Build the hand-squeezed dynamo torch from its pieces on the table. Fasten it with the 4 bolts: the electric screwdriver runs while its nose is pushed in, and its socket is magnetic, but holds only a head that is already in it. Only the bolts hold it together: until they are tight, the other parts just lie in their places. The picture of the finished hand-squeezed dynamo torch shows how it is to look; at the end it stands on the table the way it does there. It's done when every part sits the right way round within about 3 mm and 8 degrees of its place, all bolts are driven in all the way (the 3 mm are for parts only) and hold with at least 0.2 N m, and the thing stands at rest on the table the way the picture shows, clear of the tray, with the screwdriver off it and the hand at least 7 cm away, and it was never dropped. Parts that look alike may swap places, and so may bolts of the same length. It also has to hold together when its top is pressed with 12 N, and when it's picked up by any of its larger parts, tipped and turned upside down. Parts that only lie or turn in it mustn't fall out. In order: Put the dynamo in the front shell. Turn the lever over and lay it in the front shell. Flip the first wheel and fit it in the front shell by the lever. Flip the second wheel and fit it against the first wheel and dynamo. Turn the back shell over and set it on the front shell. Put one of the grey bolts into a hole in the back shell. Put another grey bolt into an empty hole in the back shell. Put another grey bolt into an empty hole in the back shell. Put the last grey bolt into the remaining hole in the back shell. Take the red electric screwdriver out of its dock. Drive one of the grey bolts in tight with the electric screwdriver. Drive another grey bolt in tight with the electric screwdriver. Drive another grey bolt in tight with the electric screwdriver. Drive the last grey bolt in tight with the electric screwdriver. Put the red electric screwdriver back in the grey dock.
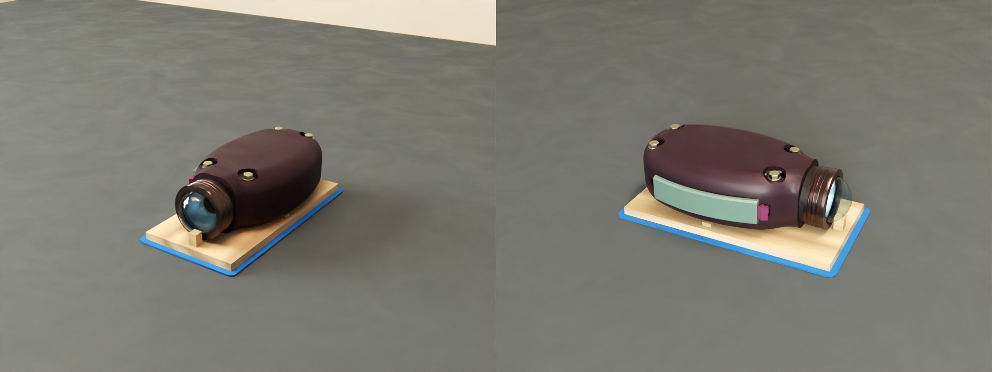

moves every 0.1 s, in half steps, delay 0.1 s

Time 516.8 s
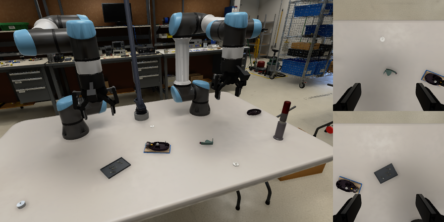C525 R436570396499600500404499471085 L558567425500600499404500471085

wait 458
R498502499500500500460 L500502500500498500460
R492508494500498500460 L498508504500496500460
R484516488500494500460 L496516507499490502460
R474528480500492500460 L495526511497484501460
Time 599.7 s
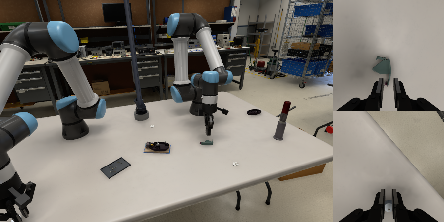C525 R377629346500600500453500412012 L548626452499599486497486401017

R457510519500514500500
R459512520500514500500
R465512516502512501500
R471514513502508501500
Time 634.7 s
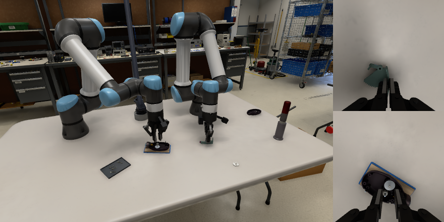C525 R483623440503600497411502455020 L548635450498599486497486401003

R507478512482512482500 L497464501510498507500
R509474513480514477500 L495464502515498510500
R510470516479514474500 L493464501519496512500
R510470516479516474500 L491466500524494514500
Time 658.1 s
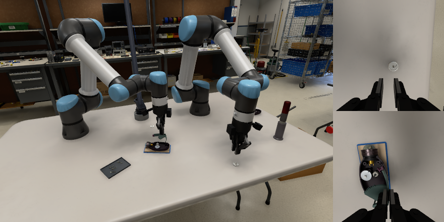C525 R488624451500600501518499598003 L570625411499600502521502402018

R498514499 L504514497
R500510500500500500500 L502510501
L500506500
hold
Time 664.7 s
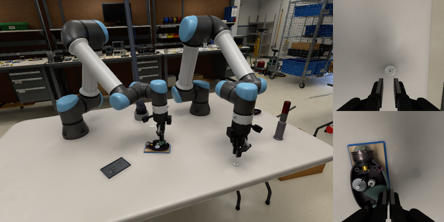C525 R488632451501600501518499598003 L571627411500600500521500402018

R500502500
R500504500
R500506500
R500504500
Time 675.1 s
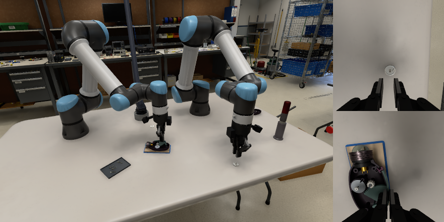C525 R488633451501600501518498598008 L571627411500600500521500402018

L501520498
L502532496
R500500500 L503540495
L502538496
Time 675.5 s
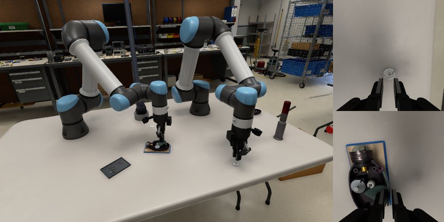C525 R488633451501600501518499598011 L571634410500600500521500402018

R500498500 L501530498500500500500
R500490500 L500520500
R500480500 L500510500
R500468500 L500506500
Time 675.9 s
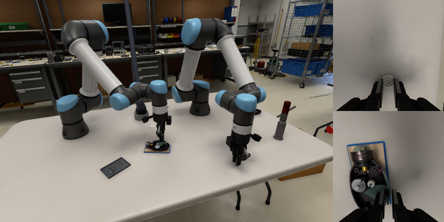C525 R488631451501600501518499598011 L572638410500600500521500402018

R500464500
R500468500
R500480500
R501490498
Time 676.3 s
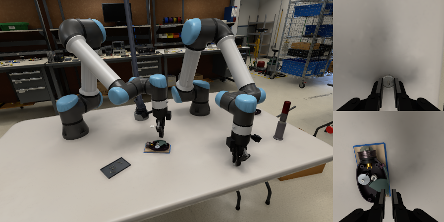C525 R487625451501600501518499598011 L572639410500600500521500402018

hold
hold
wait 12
L500500500500500500482
hold
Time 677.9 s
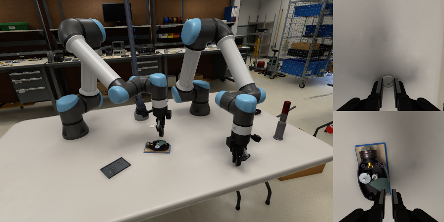C525 R488624451501600501518498598011 L571639410500600500521500402018

hold
hold
hold
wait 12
R500500500500500500531
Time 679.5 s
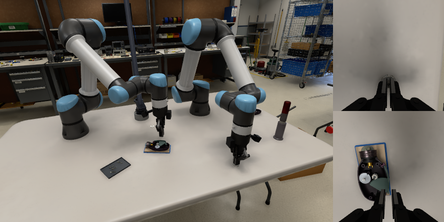C525 R488624451501600501518498598011 L571639410500600500521500402004

R500498500499502497500 L502496501
R502496501498502495500 L502488501
R504492497498500490500 L499480502502500501500
R504490496501500485500 L496474503503502504500
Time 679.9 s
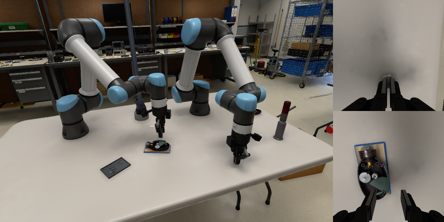C525 R488624451505600500519499598042 L572636410500600500521500402004

R504486496499502479500 L495466502503508508500
R505480494499502475500 L494462504503512513500
R506478492499502470500 L489464504505516518500
R506478492499502470500 L487468505507520521500
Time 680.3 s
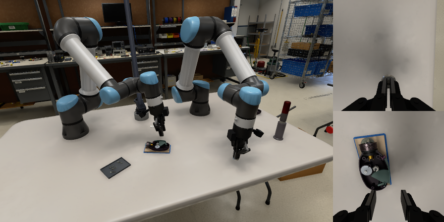C525 R489620450523597500519496598042 L570629411492600503512504401004

R508480493499502470500 L486470506508522524500
R509478491497502470500 L485472508507524526500
R508478488497502470500 L485472508506524528500
R510478489495500469500 L485470508506524528500
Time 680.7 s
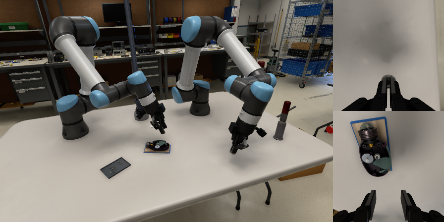C525 R491615448543590498520493598042 L567623412475596510493509401004

R510478489493496470500 L485470508508524529500
R510478489492494471500 L486472506509524527500
R512478486489492472500 L485474508506524528500
R513480487489492472500 L482474509502522528500
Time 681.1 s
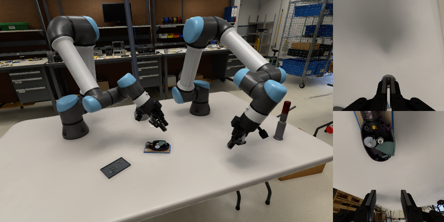C525 R493610445562578494514496599042 L563616414460589520474510404004

R512480486488490474500 L477474511499518529500
R512480484487490473500 L473476513495514529500
R512480484487490471500 L470478516489508530500
R512480486487490471500 L467478517485504530500
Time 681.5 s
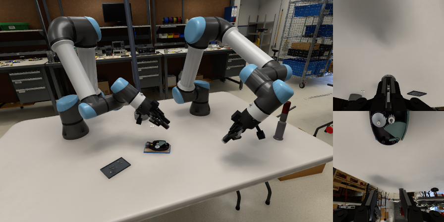C525 R495605442577564492507503600042 L558611417445580522462499407004

R513480487487490473500 L467476517482502531500
R514480485486490473500 L468476515480500530500
R514478485487490471500 L467478517481500533500
R512478486487490471500 L467478517481500533500
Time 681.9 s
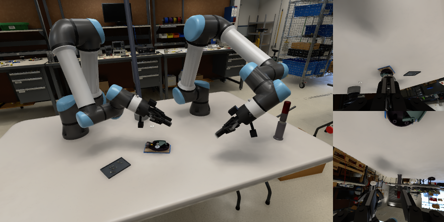C525 R498601439587549492502511599042 L551606420430570513463480409004

R512480486487490471500 L465478516481500533500
R512480484487490471500 L466476514480500530500
R512480486487490471500 L467476517482502531500
R512478486487490471500 L464474518482502531500
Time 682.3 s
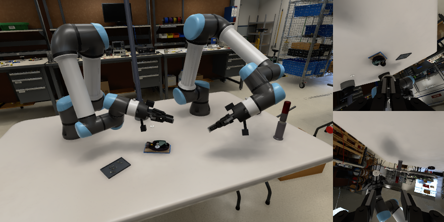C525 R500595436596528495498522598042 L543601424414551504470458414004

R512478486486490473500 L466474519481500533500
R513480487488490474500 L468474520481500533500
R517484488490492475500 L468476520481502533500
R521486490491492478500 L464476518480502532500
